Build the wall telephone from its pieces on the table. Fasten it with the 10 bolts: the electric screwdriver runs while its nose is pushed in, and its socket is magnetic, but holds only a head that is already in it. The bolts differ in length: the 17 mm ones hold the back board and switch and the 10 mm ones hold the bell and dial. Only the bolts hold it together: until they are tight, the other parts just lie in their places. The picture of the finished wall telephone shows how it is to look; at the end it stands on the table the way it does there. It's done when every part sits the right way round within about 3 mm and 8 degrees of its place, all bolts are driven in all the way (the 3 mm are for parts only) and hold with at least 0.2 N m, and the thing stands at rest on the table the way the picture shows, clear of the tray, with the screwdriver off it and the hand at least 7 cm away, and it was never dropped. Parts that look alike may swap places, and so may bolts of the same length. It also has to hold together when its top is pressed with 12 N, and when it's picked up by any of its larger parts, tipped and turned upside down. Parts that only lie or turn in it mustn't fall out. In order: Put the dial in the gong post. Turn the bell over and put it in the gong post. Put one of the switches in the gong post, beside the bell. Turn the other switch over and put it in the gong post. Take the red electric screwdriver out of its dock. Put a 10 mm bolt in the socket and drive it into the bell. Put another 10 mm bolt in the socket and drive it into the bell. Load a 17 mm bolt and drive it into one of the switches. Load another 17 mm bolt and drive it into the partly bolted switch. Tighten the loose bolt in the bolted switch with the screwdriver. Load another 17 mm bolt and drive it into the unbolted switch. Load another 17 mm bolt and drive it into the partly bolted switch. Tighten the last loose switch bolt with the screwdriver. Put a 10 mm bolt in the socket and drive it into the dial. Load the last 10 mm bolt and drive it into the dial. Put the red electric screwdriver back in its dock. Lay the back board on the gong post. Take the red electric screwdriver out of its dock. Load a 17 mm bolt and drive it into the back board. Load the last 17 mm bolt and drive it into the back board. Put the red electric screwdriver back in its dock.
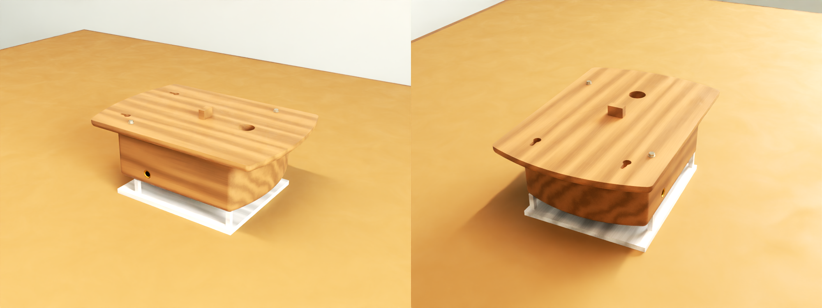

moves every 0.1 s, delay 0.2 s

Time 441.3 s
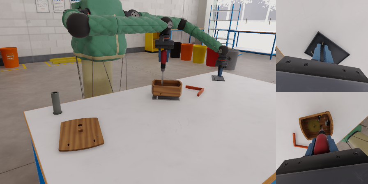C522 R537571557500600501400500510035e426516495 L676626668502600501513500401012e600519758

R498499501
hold
hold
hold
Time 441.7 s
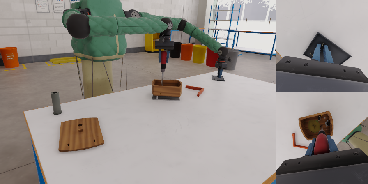C522 R537572557501600501400500510035e426517495 L676627668502600501513500401012e600520758

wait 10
R499498500
hold
hold
hold
